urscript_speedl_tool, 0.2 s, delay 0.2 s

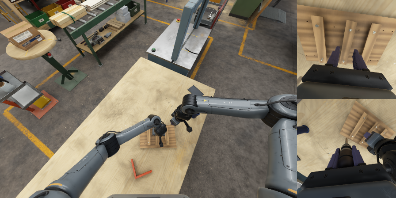R 188 712 167, -1 100 1, -75 0 -66, 35. L 74 875 100, -2 100 -1, -100 -1 6, 42. Base. Head 0 64. Camera 931, 0 90 44, 100 0 0

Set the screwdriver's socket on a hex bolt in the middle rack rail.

speedl(in_tool([0.000, 0.000, 0.000, 0.00, 0.00, 0.00]), a=5) # right
rq_move(186) # right
speedl(in_tool([0.002, 0.000, 0.025, 0.00, 0.00, 0.00]), a=5) # left
rq_move(142) # left
set_base([0.000, 0.000, 0.00])
set_head([0.00, 0.00])
